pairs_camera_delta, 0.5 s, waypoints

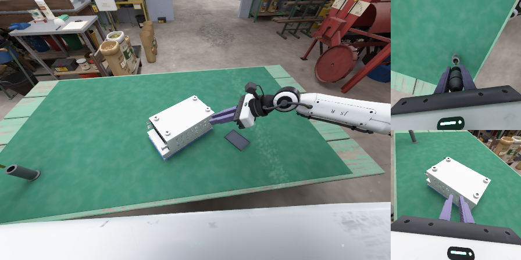R 79 -46 552, -69 16 70, 37 -75 54, 20. L -725 79 411, 1 58 81, 61 64 -47, 30. Base. Camera 599, 0 -58 -81

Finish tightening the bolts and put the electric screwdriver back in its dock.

R: position x=+0 y=+0 z=+0 | L: position x=-1 y=+29 z=+41 rotation rx=-0.5 ry=-0.4 rz=+0.3 grip=-30 | base forward=+0 left=+0 turn_left=+0.0
